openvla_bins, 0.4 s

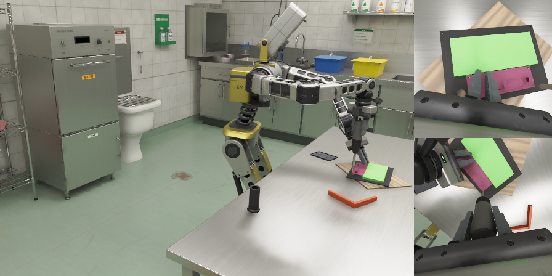R 668 -30 1623, -2 95 31, 54 27 -80, 38. L 754 113 1756, 34 92 -17, -78 18 -60, 10. Base. Camera 1443, 2 -95 -31

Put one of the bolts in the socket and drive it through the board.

130 133 131 128 128 128 64 128 128 128 128 128 128 23 128 128 128
